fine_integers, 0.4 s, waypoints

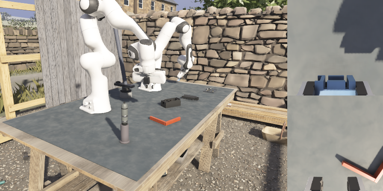R 391 -272 193, -7 30 -95, 97 24 0, 28. L 141 749 51, -42 -6 -91, -14 99 -1, 42. Camera 1057 -1378 490, -52 81 -27, 84 54 2
39135,-27227,19327,-17775,-22633,-2850,2829,14117,74862,5095,1914,-26982,498,4231

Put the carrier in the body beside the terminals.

42251,-23478,19625,-17115,-19760,-4647,2829,20770,61836,11342,2007,-25640,5491,3770
